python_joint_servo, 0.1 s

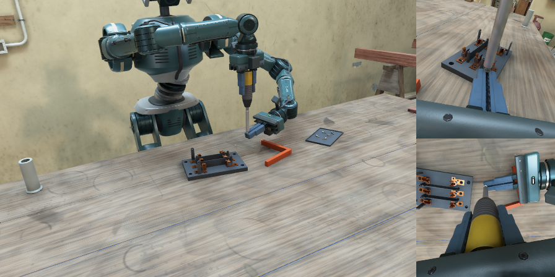R joints 99 -9 -88 64 -81 94 -117, 452 120 239, -1 0 -100, -18 98 0, 35. L joints 32 54 -57 92 -35 46 -100, 448 130 74, 17 -96 -22, -98 -17 0, 3. Torso joints 357. Base. Camera 1364 -434 529, -84 37 -40, 43 90 -6
right.servo_j([1.733, -0.156, -1.539, 1.116, -1.422, 1.644, -2.038])
right.gripper.move(0.035)
left.servo_j([0.555, 0.939, -0.995, 1.603, -0.608, 0.796, -1.741])
left.gripper.move(0.003)
torso.move(0.357)
base.move(0.000, 0.000, 0.000)

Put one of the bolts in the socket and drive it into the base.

right.servo_j([1.726, -0.153, -1.544, 1.126, -1.427, 1.637, -2.032])
right.gripper.move(0.020)
left.servo_j([0.555, 0.940, -0.995, 1.604, -0.608, 0.795, -1.741])
left.gripper.move(0.000)
